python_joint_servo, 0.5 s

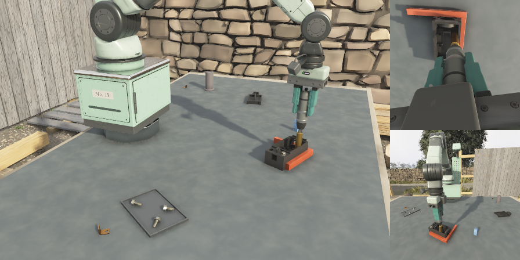R joints 0 53 6 81 -6 48 -72, 570 8 155, -2 0 -100, 99 -17 -2, 30. Camera 638 -919 476, -36 84 -40, 92 39 -1
arm.servo_j([0.001, 0.919, 0.107, 1.409, -0.109, 0.833, -1.264])
arm.gripper.move(0.030)

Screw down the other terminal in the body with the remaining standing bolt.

arm.servo_j([0.000, 0.890, 0.108, 1.435, -0.110, 0.803, -1.260])
arm.gripper.move(0.020)
